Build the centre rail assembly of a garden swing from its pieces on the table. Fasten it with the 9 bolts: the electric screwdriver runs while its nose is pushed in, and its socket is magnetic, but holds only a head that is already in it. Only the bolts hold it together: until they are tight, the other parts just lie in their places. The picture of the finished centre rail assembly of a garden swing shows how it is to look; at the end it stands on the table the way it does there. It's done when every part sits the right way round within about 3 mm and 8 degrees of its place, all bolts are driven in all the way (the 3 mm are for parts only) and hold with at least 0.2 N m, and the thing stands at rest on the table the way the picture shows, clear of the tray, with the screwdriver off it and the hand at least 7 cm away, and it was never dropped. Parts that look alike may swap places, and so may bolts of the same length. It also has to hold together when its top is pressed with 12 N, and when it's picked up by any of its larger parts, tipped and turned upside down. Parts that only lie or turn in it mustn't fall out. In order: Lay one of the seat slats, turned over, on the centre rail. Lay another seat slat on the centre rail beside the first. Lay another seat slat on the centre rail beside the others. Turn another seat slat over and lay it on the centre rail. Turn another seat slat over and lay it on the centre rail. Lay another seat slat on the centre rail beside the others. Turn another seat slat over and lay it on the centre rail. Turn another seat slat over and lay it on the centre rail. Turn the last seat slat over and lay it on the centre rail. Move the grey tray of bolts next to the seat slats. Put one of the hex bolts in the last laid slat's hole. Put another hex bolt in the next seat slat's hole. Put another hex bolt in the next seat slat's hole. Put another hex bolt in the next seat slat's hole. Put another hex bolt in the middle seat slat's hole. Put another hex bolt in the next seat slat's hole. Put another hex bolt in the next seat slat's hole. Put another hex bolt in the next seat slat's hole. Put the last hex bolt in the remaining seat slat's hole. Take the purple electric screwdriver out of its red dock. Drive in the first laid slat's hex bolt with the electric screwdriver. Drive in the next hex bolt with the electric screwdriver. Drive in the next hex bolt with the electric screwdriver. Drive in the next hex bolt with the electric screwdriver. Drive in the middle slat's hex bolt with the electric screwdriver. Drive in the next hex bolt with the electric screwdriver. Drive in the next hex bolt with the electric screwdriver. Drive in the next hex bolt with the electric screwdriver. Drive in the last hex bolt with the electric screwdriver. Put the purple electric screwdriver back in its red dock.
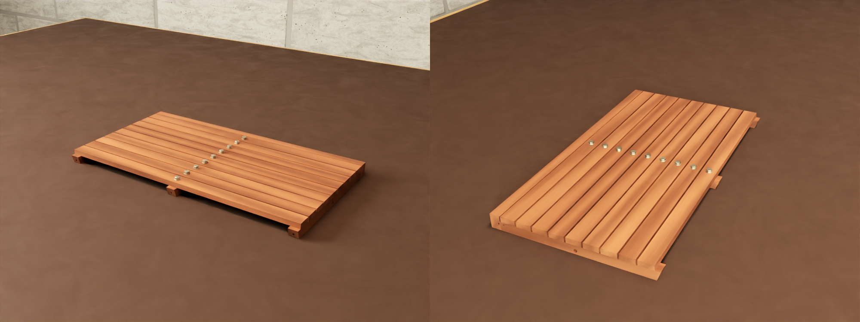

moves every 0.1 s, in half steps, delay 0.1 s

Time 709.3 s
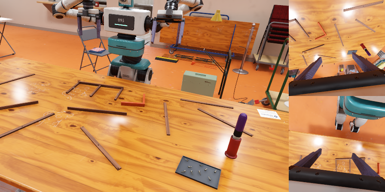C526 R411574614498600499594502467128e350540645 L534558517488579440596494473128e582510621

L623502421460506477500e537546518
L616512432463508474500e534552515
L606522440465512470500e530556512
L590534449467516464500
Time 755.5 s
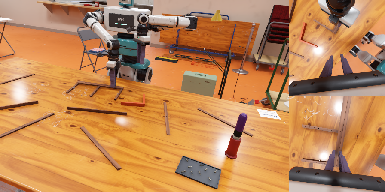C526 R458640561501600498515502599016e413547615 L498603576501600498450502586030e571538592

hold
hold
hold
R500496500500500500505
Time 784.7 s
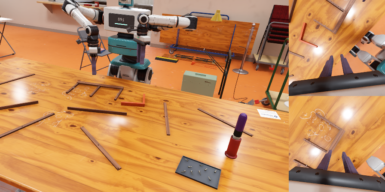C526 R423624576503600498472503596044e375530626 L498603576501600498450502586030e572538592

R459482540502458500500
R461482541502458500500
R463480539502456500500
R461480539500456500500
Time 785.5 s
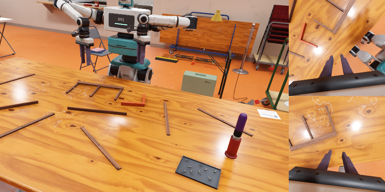C526 R405615593503600500417503556044e355526644 L498603576501600498450502586030e572538592

R459480539500456500500
R461480541502456500500
R461480539502456500500e471496549
R462480537502458500500
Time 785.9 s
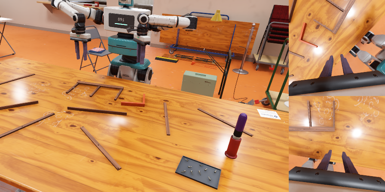C526 R396611601503600500403502525044e347526655 L498603576501600498450502586030e572538592

R462482537502458500500
R461482539502456500500
R461480539502456500500
R464482535500462500500
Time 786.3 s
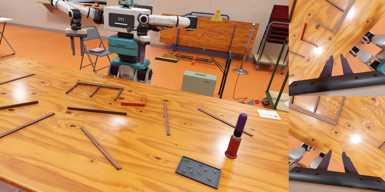C526 R387606609502600502400502491044e341527667 L498603576501600498450502586030e572538592

R472486529500468500500
R479490520502478500500
R485494511502486500500
R492498507
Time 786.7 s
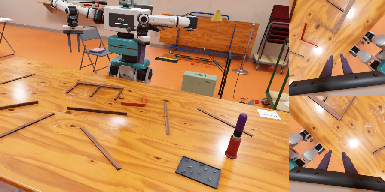C526 R381603616502600502406503467044e337529677 L498603576501600498450502586030e572538592

hold
hold
hold
hold
hold
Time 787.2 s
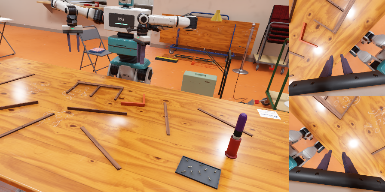C526 R380603616502600503406503465044e337530678 L498603576501600498450502586030e572538592

B502500500
B512500500
B527500500
B539500500
B541500501
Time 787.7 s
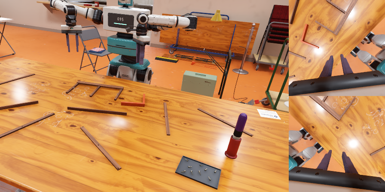C526 R378602612502600502406502465044e335530672 L497603571501600497450503586030e570538587

B533500501
B517500500
R499498506 L499498504 B504500492
R492498517498504502500 L485498501500504500500 B498500477
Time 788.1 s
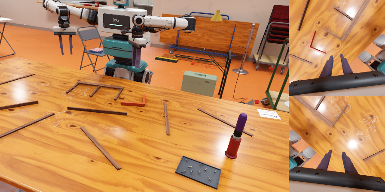C526 R373603597502600503407503465044e330530659 L492604556501600498449502586030e565538573

R479500530498508500500 L464498495500510500500 B498500461
R474502537500512500500 L455500493500512500500 B499500451
R479500532500510500500 L462500496498510500500 B500500452
R495498513 L486500499 B500500463
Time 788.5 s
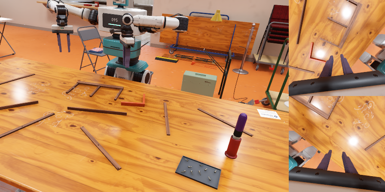C526 R364603614502600502402502480044e329532681 L474603555501600498464502593030e549537560

R507500487502496500500 L515500499500496502500 B501500481
R518500465502490500500e503476454 L539500498500490502500
R519500457502488500500 L545500499500488500500
R514498470500492500500 L535500501500492500500
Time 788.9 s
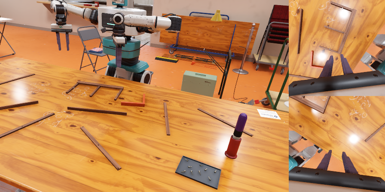C526 R361603619502600502401503486044e331531688 L468603554500600497470503595030e543537555

R507500487 L516500501
R501502496500498500500 L504500501500498500500
hold
hold
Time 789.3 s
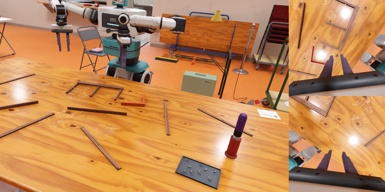C526 R363603615502600502402502481044e331529683 L472603554500600497466503594030e548538557

hold
hold
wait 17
L506502493500496500500
L521508476500488500500
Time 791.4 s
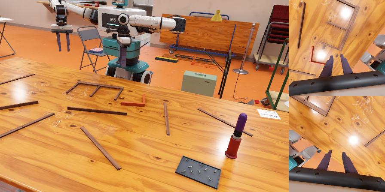C526 R363603615502600502402502481044e331529683 L472603554500600497465503594030e547538557

L537514459500480500505
L553518444500472500500
L560520435500468500503
L566524428500466500500
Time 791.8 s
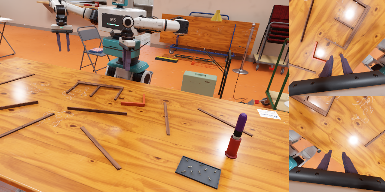C526 R363603615502600502402502481044e331529683 L480606546501600498452502588030e554541561

L567526424500464500500
L569524422498464500500
L569520424498464500500
L566518426498464500500
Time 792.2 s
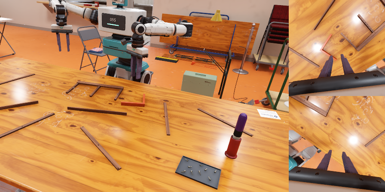C526 R363603615502600502402502481044e331529683 L495611529501600499430501571033e561545565

L564518426498466500504e504498503
L564518426498466500500
L566516426498464498500
L566518428498464498500
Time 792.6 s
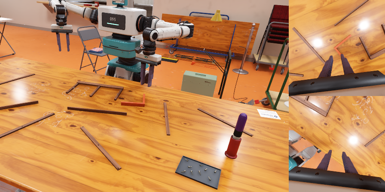C526 R363603615502600502402502481044e331528683 L510615512501600499413501550033e562546567

L564518428498464500500
L566520426498464500500
L564522428498466500503
L554520436498470500500
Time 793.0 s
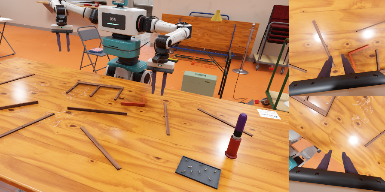C526 R363603615502600502402502481044e331529683 L525620496501600500403501523037e558547563

L542516447498476498500
L528510463498484498500
L515506477498490500500
hold
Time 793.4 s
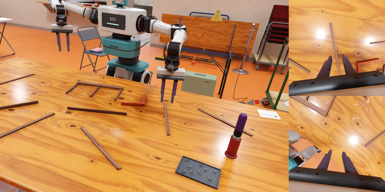C526 R363603615502600502402502481044e331529683 L535623485502600500400502504040e549549558

hold
hold
hold
hold
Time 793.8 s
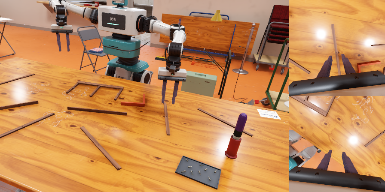C526 R363603615502600502402502481044e331529683 L536624483502600500400502503040e549549557

hold
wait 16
L502504511
L503512527
L504516540
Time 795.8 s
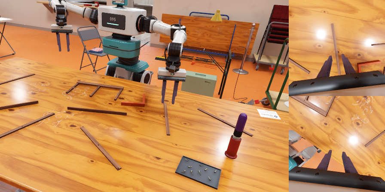C526 R363603615502600502402502481044e331529683 L536624485502600499400502503040e550549558

L503518544
L503516535
L503512523
L501506513
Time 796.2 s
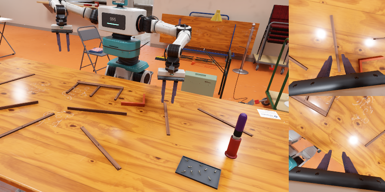C526 R363603615502600502402502481044e331529683 L536628493502600499400502503040e559550564

hold
hold
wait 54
L500502498500502500494
L499518485
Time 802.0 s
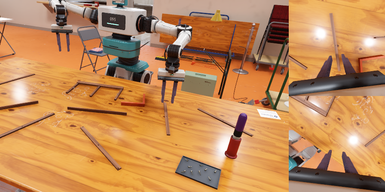C526 R363603615502600502402502481044e331529683 L536628494502600499400502503040e560550565

L498536469500500500487
L497548456e448512465
L497552454
L499544465
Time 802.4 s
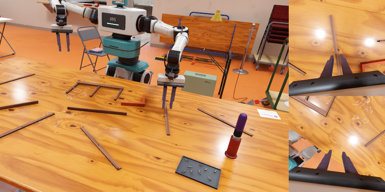C526 R363603615502600502402502481044e331529683 L536634490502600500400502503027e553552560

L502536482
L502524492
L500516498498500500503
L500510498
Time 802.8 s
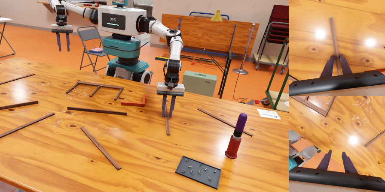C526 R363603615502600502402502481044e331529683 L536644483502600500400502503027e544556555

L502508498
L500506498
L500506500500500500503
L500506500500500500496
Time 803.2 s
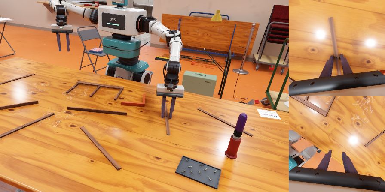C526 R363603615502600502402502481044e331529683 L536645483502600499400502503030e544557555

hold
hold
L500506500500500500500
hold
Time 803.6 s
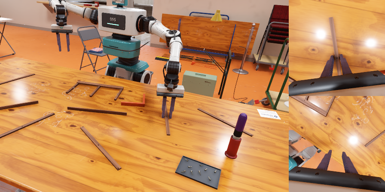C526 R363603615502600502402502481044e331529683 L536645483502600499400502503026e544557555

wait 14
L498504500
L498500500
L498496500
L500494500
L502494500
hold
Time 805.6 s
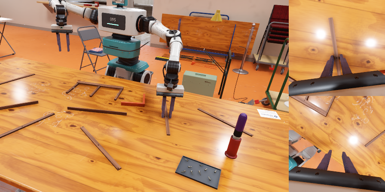C526 R363603615502600502402502481044e331529683 L536644483502600499400502503026e544557555

hold
L500500500500500500474
hold
hold
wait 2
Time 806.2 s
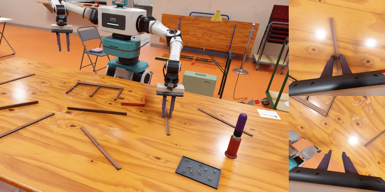C526 R363603615502600502402502481044e331529683 L536644483502600499400502503020e545557555

hold
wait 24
L500488500
L498470500
L492456507500504500500
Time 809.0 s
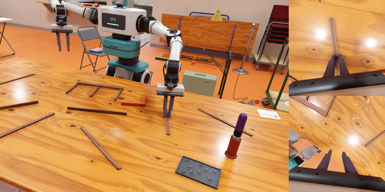C526 R363603615502600502402502481044e331529683 L536643483502600499400502503015e545556555

L480454516500510500500
L466464528502518500500
L449478540502524500500
L435488548500530500500
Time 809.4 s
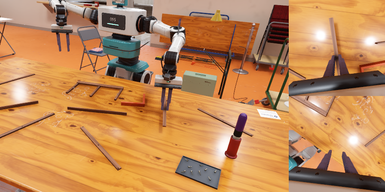C526 R363603615502600502402502481044e331529683 L532634486502600499401502511015e550551558

L427492554502534500500
L423496557502536500500
L421498557502536500500
L421498555502536502500e496492497
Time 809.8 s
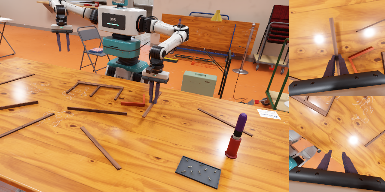C526 R363603615502600503402502481044e331529683 L518632496503600498405503532015e555550561

Re500504500 L419500555502538502500
L421502555502538500500e486494491
Re502504500 L425500556502536500500
L424496554502536502500e476494487
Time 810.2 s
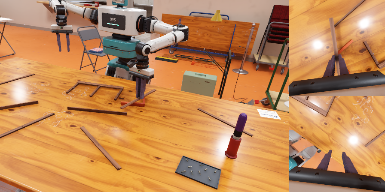C526 R363603615502600503402502481044e331529682 L499632511502600498421503561015e554549560

L425500556502536500500
L421496555500538500500
L421500557500538500500
L421498557502536500500
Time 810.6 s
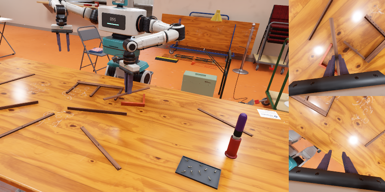C526 R363603615502600502402502481044e331529683 L482631523501600498441503581015e547548556

L421498557502536500500e449492479
L422498559500536502500
L423498557500536502500
L423500557502538500500
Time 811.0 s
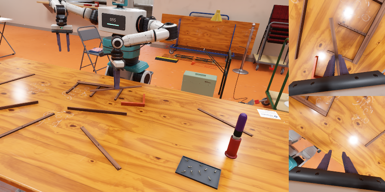C526 R363603615502600503402502481044e331529683 L464631536500600497466503594015e536547551

L425498556502538500500
L425496554500536500500
L426498552500534502500e428496491
Re500502500 L433508545500530502500
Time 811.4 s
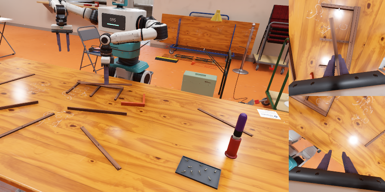C526 R363603615502600503402502481044e331529683 L447630548500600498495502600015e521548548

L445516538500526502500e443506498
Re500506502 L464524527502518500500
L477524514502510500500
L490526508
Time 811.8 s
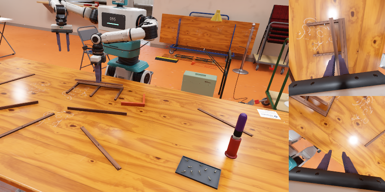C526 R363603615502600502402502481044e331529682 L435633557499600498515502599015e508549547

L497518504
L502512500498500502500
hold
L500500500500500500500
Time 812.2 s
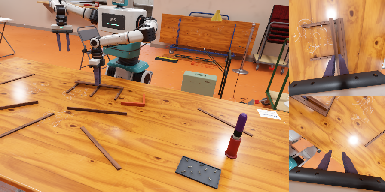C526 R363603615502600502402502481044e331529683 L434638558499600498517502599015e506552547

hold
hold
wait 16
L500502502
L501506506
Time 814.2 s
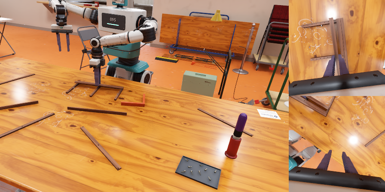C526 R363603615502600502402502481044e331529683 L434638558499600498516502599015e506552547

L502510511
L502510509
L503508505
L504508503
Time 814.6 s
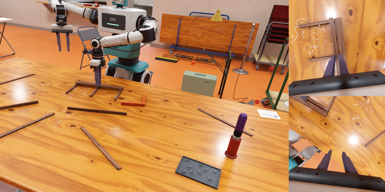C526 R363603615502600502402502481044e331529683 L434640560499600498517502599015e506552547

L502506502
hold
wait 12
L500502500500500500515
L500500500500500500506
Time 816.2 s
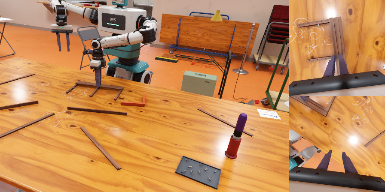C526 R363603615502600502402502481044e331529683 L435641560499600498517502599015e506553548

hold
hold
hold
hold
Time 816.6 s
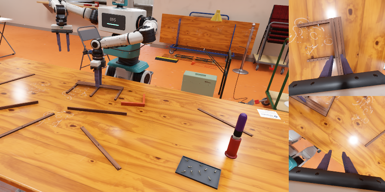C526 R363603615502600502402502481044e331529683 L435641560499600498517502599030e506553548

L500500500500500500510
L502488500
L502472500500500500523
L500464500e502476498
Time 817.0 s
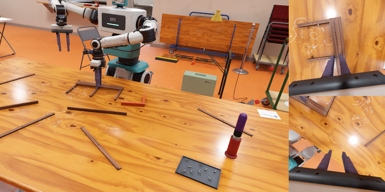C526 R363603615502600502402502481044e331529683 L435640560499600498517502599021e506553547

L500466500
L500476500
hold
hold
